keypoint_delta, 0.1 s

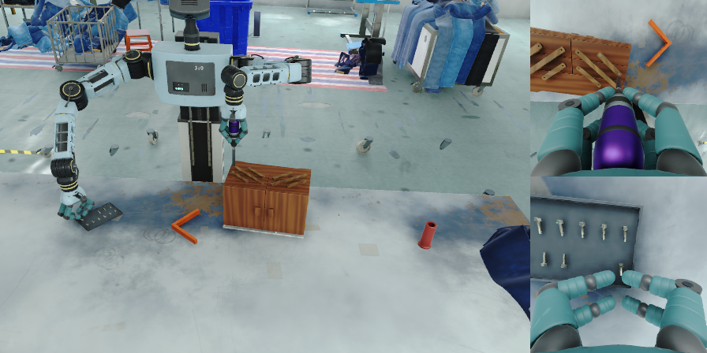R -662 1069 1258, 9 99 -6, -59 0 -81, 7, tips 19 -11 109, 19 11 109, -19 12 109, -19 -11 109. L -77 725 1319, 0 100 0, -100 0 1, 9, tips 18 13 130, 19 -13 130, -19 -7 129, -19 6 130. Base. Camera 1832, 3 56 83, 100 -5 0

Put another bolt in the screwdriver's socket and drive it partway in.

R500506501499500500499500500t500500499i500500499m500500499r500500499 L500499500509500500490500500t498474484i505541465m506525484r506473481 B500500500
